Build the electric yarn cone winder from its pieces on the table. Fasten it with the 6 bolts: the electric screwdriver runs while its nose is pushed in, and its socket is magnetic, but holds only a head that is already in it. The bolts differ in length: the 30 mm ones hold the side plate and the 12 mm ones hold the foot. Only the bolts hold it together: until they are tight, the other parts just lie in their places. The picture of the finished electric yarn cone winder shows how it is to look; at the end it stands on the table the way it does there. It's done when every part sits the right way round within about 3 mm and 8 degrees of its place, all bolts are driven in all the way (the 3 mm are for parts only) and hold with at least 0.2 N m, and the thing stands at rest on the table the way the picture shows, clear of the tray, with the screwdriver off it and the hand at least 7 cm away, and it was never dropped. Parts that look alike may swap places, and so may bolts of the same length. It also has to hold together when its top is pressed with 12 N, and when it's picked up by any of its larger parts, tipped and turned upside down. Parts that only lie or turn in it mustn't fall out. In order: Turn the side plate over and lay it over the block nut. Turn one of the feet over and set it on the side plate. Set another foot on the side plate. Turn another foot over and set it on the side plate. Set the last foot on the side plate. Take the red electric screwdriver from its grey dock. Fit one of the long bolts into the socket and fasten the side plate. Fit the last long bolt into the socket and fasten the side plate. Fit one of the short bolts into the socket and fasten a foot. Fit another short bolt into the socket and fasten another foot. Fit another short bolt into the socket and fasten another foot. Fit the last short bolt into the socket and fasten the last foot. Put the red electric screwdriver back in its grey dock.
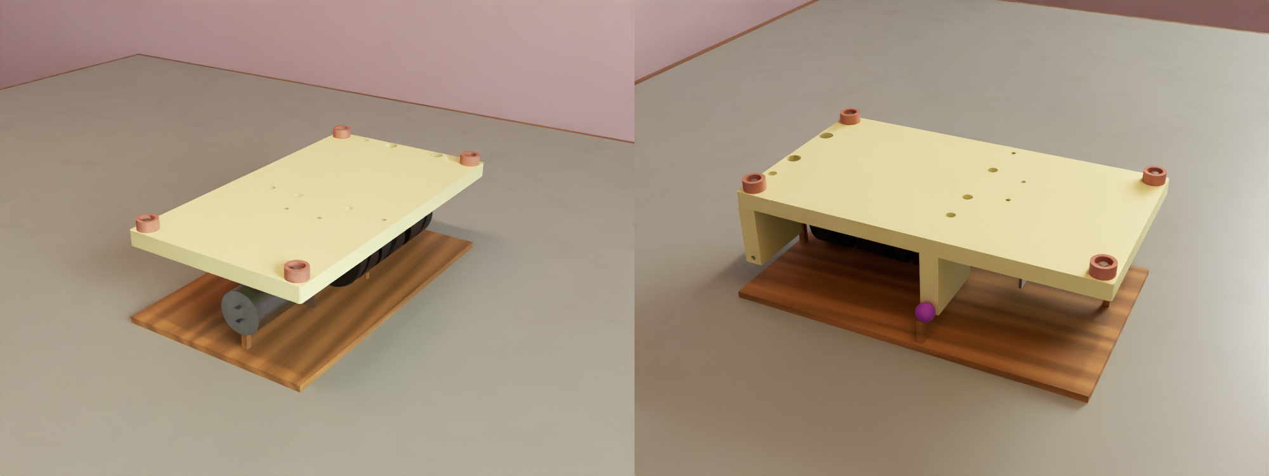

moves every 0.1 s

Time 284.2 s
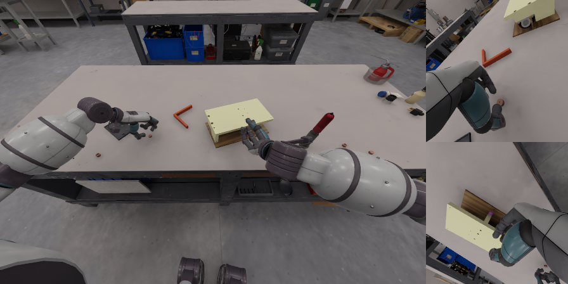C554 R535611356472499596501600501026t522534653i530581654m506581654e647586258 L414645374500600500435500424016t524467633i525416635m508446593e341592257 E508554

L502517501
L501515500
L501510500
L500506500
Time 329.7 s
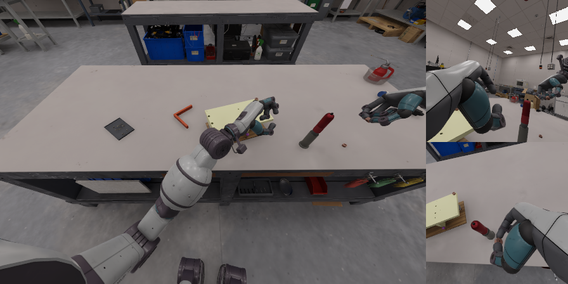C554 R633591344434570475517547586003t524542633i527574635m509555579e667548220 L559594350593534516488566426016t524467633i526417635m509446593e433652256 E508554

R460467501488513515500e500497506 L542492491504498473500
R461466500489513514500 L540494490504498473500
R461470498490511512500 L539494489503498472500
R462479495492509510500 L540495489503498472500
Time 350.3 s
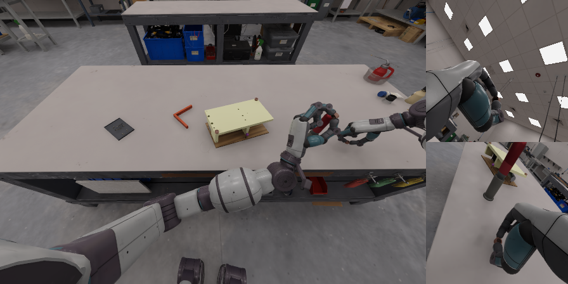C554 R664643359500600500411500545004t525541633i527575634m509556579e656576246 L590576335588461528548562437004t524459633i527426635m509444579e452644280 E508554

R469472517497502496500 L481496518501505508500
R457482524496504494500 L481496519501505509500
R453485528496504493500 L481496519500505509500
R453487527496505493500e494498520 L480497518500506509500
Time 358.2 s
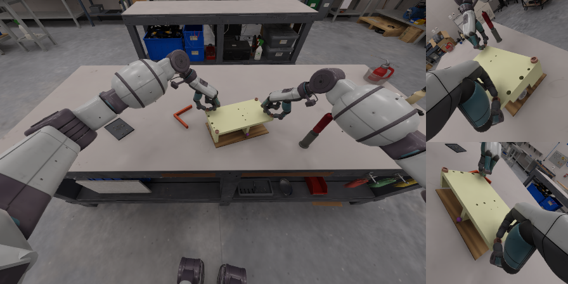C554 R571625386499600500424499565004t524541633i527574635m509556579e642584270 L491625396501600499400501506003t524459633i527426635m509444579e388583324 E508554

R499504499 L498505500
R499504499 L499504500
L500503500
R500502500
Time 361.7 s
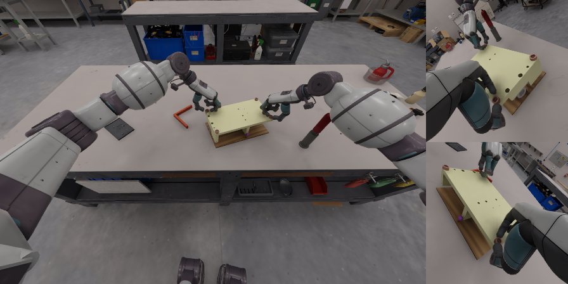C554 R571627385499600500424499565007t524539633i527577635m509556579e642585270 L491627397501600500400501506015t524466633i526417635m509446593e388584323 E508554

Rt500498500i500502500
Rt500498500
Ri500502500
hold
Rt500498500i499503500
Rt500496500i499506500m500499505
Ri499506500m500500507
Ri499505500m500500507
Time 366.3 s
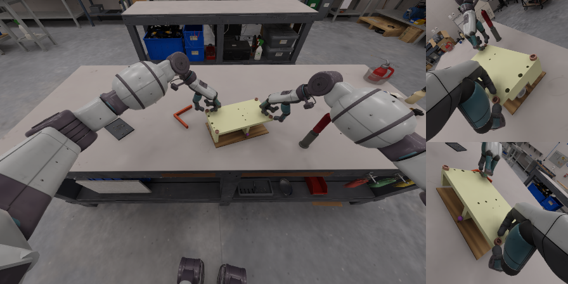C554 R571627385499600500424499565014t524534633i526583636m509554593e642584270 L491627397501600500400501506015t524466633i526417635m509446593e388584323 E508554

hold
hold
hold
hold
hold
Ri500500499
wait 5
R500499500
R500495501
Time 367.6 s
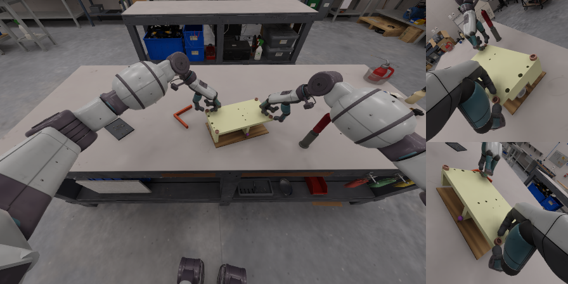C554 R571627385499600500424499565014t524534633i526582635m509554593e642584269 L491627397501600500400501506015t524466633i526417635m509446593e388584323 E508554

R500489501
R500482500
R500478499
R500479499
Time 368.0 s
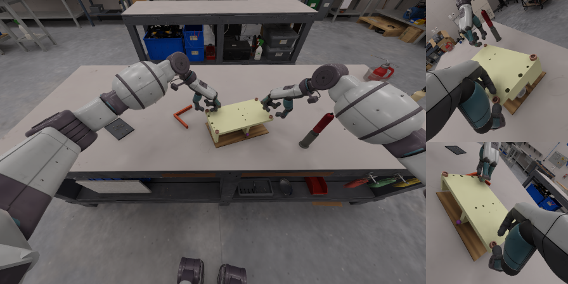C554 R571620385499600500424499565014t524534633i526582635m509554593e642582270 L491627397501600500400501506015t524466633i526417635m509446593e388584323 E508554

R499484500
R500492501
hold
hold
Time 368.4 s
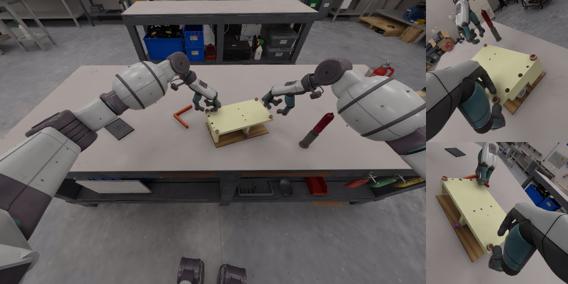C554 R571617385499600500424499565014t524534633i526583635m509554593e642581271 L491627397501600499400501506015t524466633i526417635m509446593e388584323 E508554

hold
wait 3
Rt500497504i500504506m500500504
Rt500486515i500518517m499501522
Rt500469520i502534519m498525548
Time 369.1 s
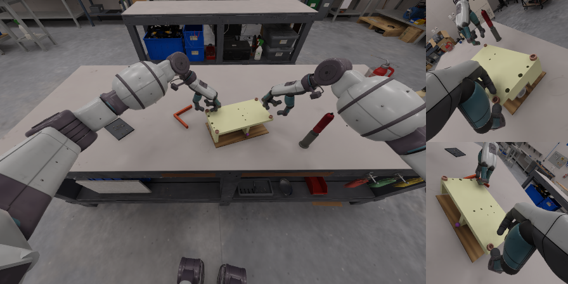C554 R571617385499600500424499565028t524526643i525595648m508553607e642581271 L491627397501600500400501506015t524466633i526417635m509446593e388584323 E508554

Rt499460514i504539511m500565555
Rt498468505i506524503m501565537
Rt498482499i506509500m502545513
Ri505505499m501522500
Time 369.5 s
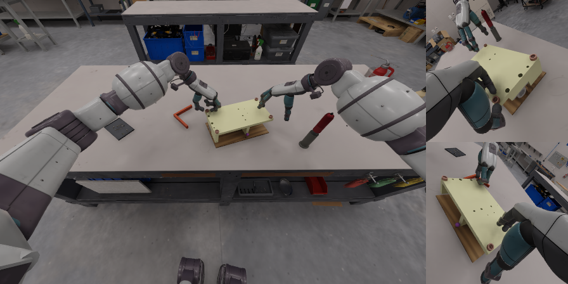C554 R571617385499600500424499565115t522488652i532626655m508620655e642581271 L491627397501600500400501506015t524466633i526417635m509446593e388584323 E508554

Rt499497499m501512500
Ri501503499
hold
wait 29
R501498499t500508501i500495501m500497500 L500498500
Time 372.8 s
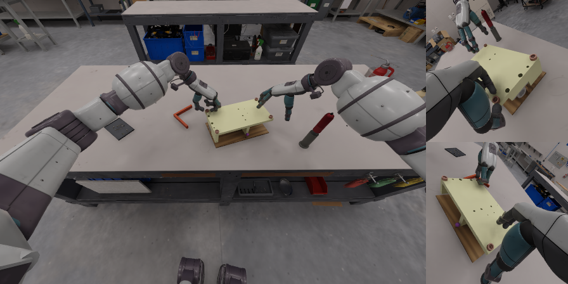C554 R571617385499600500424499565119t521486652i534630654m509630655e642581271 L491627397501600499400501506015t524466633i526417635m509446593e388584323 E508554

R506494498500501501500t500511501i500491501m500494500 L500492500
R512487496501502502500t500513501i500489501m500491500e509492490 L497484499501498499500
R521479493502503503500t500511500i500489500m500490500 L490474497502495498500
R528472490503504505500t500511500i500490500m500489500 L479474494504491497500
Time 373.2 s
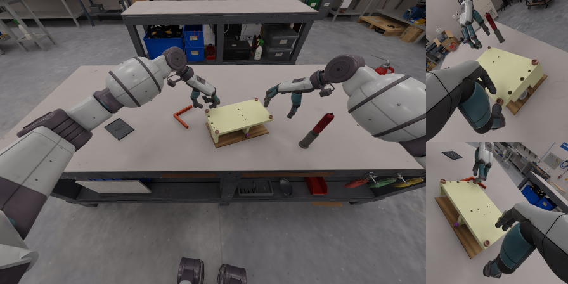C554 R577611383496600502426496567095t522502653i534615655m509620654e645579267 L489619396502600501400502502015t524466633i526417635m509446593e385582322 E508554

R532471489502505506500t500511500i500490500m500489500 L463486491507484495500
R533471490502505506500t500511500i500490500m500489500 L451501489510479493500
R532470490502505505500t500511500i500489500m500489500 L444508489511477491500e434498441
R531470488502505505500t500510500i500489500m500489500e517484474 L444508490511477491500
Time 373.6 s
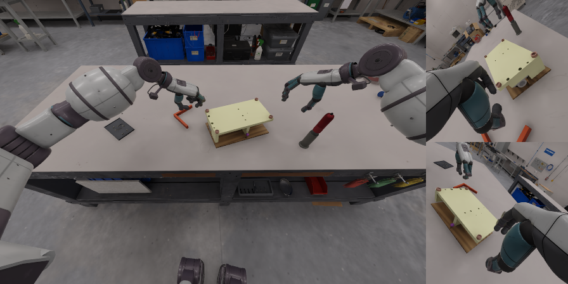C554 R590599379488599506432488572069t522515653i534602655m509606655e653574257 L470619393509598516404513475015t524467633i526417635m509446593e363581305 E508554

R533471487502505505500t500503500i500496500m500489500 L445507491511477491500
R536470486502504504500t500502500i500496500m500495500 L446505491511477491500
R536472483t500502500i500496500m500495500 L445506490509477492500
R533475480t500498500i500499500m500499500 L444506491508477493500
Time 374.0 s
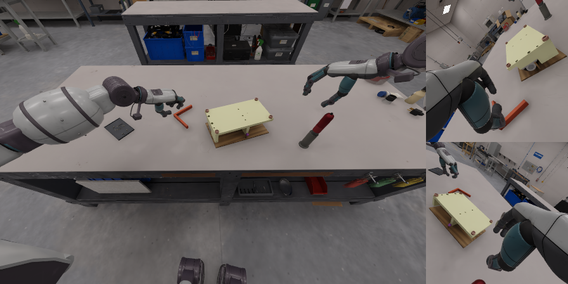C554 R603587373484598510436482575058t522519653i534596655m509597655e658567247 L448620390512594533419529448015t524467633i526417635m509446593e343574282 E508554

R530481475499498497500t500502500i500498500m500497500 L445507493507477494500
R527490471497497494500t500507499i500497499m500496499 L448509494505478494500t500498500i500503500
R523500471496496492500t500509499i500496499m500495499 L448509496503479495500t500495500i500505500
R518509475496495493500t500508499i500496499m500496499 L447509497501480496500e485479471
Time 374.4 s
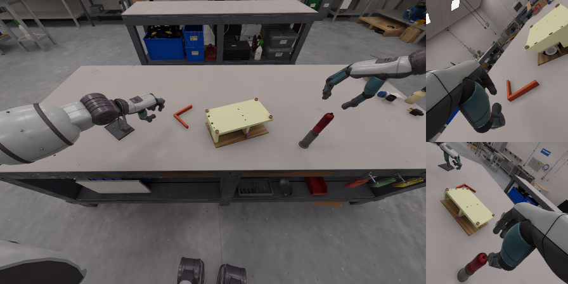C554 R614584362492599506432490572048t522525652i533593654m509593654e663561237 L426623388509591541441538429010t524464633i526420636m509446593e333566265 E508554

R510514485t500497501i500501501m500502501 L444509499499480497500i501505500
R504514494i500502501m500503501e502497494 L443508500497479497500i501505500
R500510499499500499500 L444508501495480497500
L444507503493480497500t500498500
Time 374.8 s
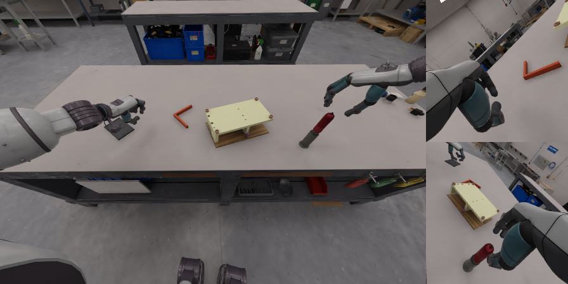C554 R616588359494600505430493571053t522521653i534595655m509595655e664559233 L404626388503592538464536414005t524461633i527426636m509446593e328556256 E508554

L443507504491481498500t500497500
L443506504489482498500t500497500
L442506503488483498500t500500499i500502500
L443505502487483498500t500498499i500504498m500500497
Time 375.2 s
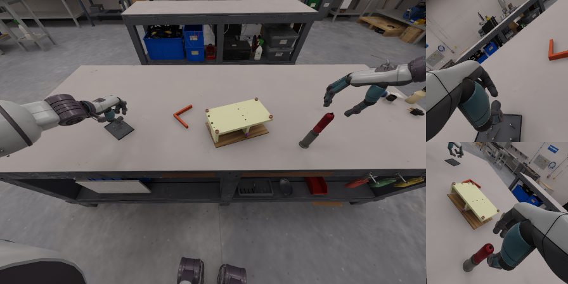C554 R616588359494600504430493571053t522521653i534595655m509595655e664559233 L381629389499597524488523404002t524459633i527427635m509446593e326546254 E508554

L443505503487483498500t501497499i501504498m500501496
L443505504487483498500t500498501i500499500m500500501
L447505504488484498500
L454504504490486498500
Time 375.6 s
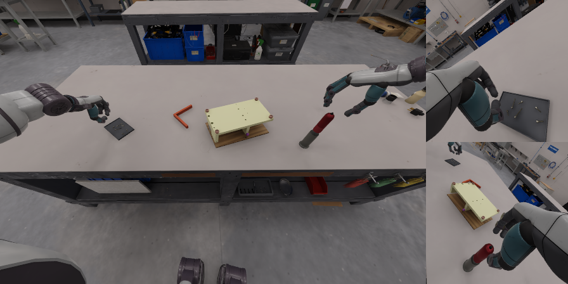C554 R616588359494600504430493571053t522521653i534595655m509595655e664559233 L359631389500600506511506401000t524457633i527427635m509446593e326545255 E508554

L467502504492490499500
L480502503495494499500
L492500501
hold
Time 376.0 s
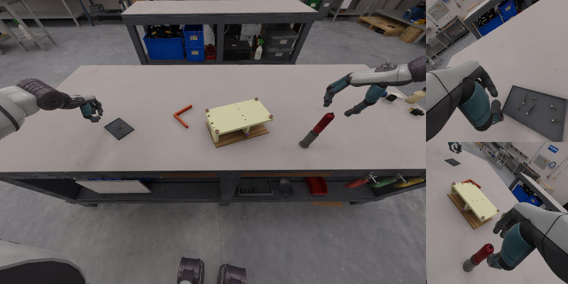C554 R616588359494600504430493571053t522521653i534595655m509595655e664559233 L352631390501600500518500402000t524457633i527427635m509446593e327549256 E508554

L500500500500500501500
hold
hold
hold
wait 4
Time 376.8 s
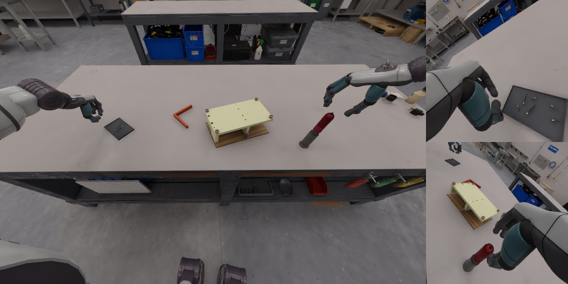C554 R616588359494600504430493571053t522521653i534595655m509595655e664559233 L351631390500600500518500402000t524457633i527427635m509446593e327549256 E508554

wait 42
R500501500 L500500499
R500506501 L500499497502501497500
R500513501 L500496493504503494500
R499523500499500499500 L500492488508505489500
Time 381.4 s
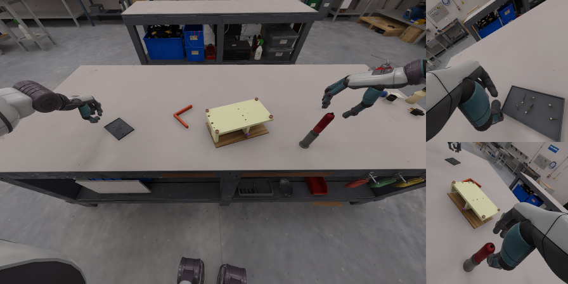C554 R616591359494600504430493571053t522521653i534595655m509595655e664559233 L352630388506600504516503401000t524457633i527427635m509446593e326544254 E508554

R498529500 L500490484510506484500
R498527500 L499491486509506485500e500453492
R499521500e499503498 L499493492507506489500
R499516500 L500496495505506492500
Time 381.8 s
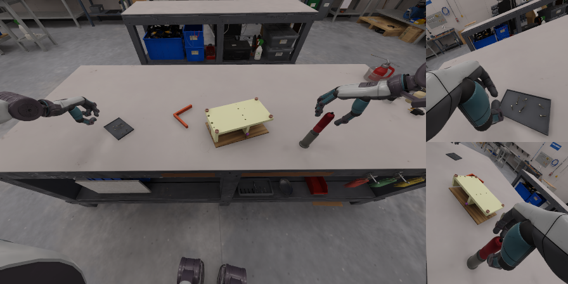C554 R615602359495600503430494571053t522521653i534595655m509595655e663563233 L353627384523596514509512401000t524457633i527427635m509446593e326527252 E508554

R500513500 L499495496505505493500
R500518499 L500500494504505493500
R500516500 L500498497504507494500t500503500i499497500
R501518500 L502499500504510496500
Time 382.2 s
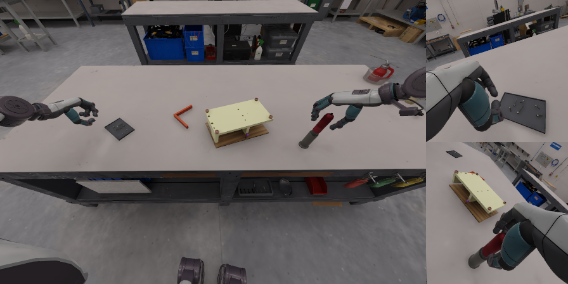C554 R615608359495600504430494571053t522521653i534595655m509595655e663564232 L353627383532593517501517402002t524458633i527425635m509446593e325527249 E508554

R501521500 L504501502503513497500
R501522500 L505502503503515497500i500499500
R501520500 L507503504503520499500
R501519499 L508504506503524501500
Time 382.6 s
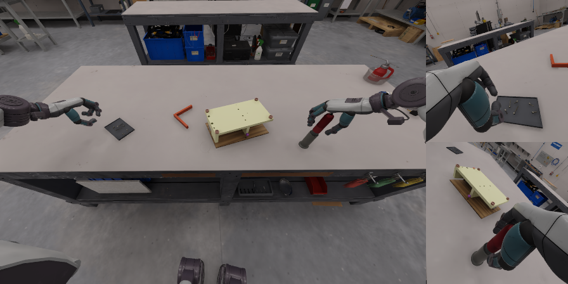C554 R615617359495600503430494571053t522521653i534595655m509595655e662566231 L355627384537592513478522405005t524460633i526424635m509446593e325535250 E508554

R500515499 L508506509503526503500
R500513500 L508508510502526505500
L509509511501526507500
R500504500 L509509512500526508500
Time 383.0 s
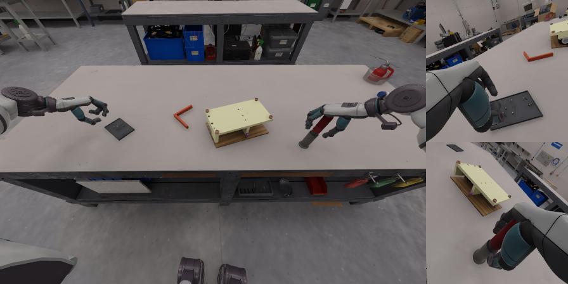C554 R616621359495600504430494571053t522521653i534595655m509595655e662568231 L359630387533594503444522420005t524460633i527424635m509446593e328548260 E508554

L509510512500526508500
L509510511500525508500
L510510512500525509500
R500501500 L511509512500525509500
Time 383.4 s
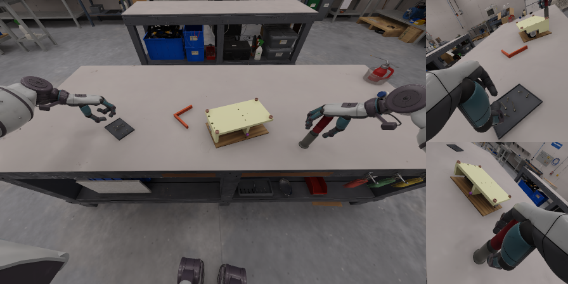C554 R615621359495600504430494571053t522521653i534595655m509595655e662568231 L362634392522597494418515445005t524460633i527424635m509446593e335561274 E508554

L511509513500525509500
L510509513501525509500
L510510512501525509500
L509511510500522509500
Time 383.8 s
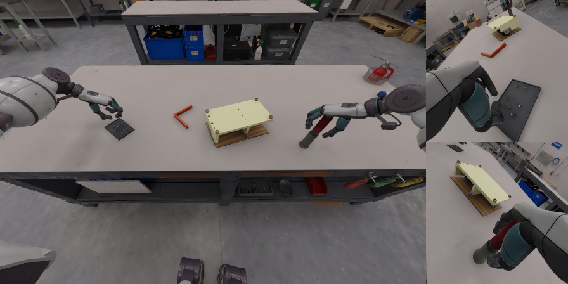C554 R615621359495600504430494571053t522521653i534595655m509595655e662568231 L365638396509599491403506477005t524460633i527424635m509446593e345567289 E508554

L506513506500514507500
L502513502499506504500e508502511
L499510499
hold
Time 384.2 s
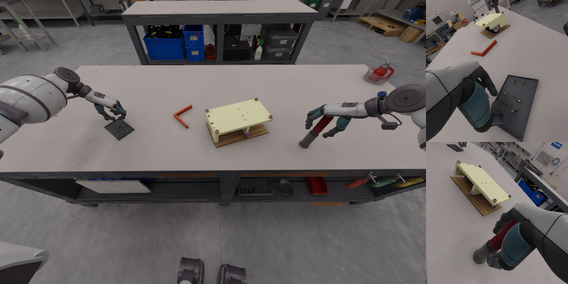C554 R615620359495600504430494571053t522521653i534595655m509595655e662568231 L366642397503599490401502485005t524460633i527424635m509446593e350569296 E508554

hold
hold
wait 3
R500502500t500502500i500499500m500499500
Rt500505500i500495500m500496500
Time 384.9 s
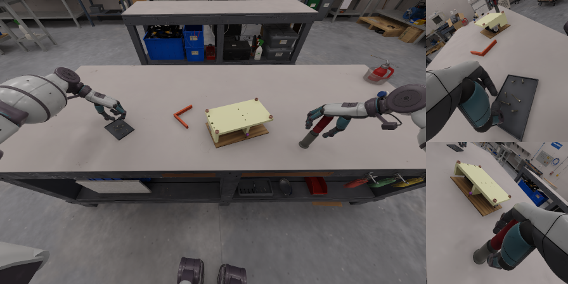C554 R615621359495600504430494571052t522522653i533594655m509594655e662568231 L366642397503599490401502485005t524460633i527424635m509446593e349569296 E508554

Rt500506500i500494500m500495500
Rt500505500i500494500m500495500
Rt500505500i500494500m500495500
Rt499504500i500494500m500495500
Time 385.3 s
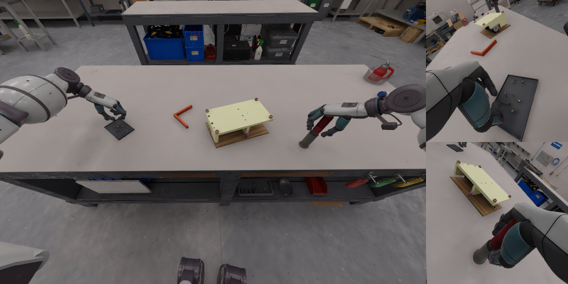C554 R615621359495600504430494571038t522528653i534586655m509588655e662568231 L366642397503599490401502485005t524460633i527424635m509446593e349569296 E508554

Rt499504500i500494500m500495500
Rt500504500i500494500m500495500
Rt500505500i500494500m500495500
Rt500505500i500499500m500495500
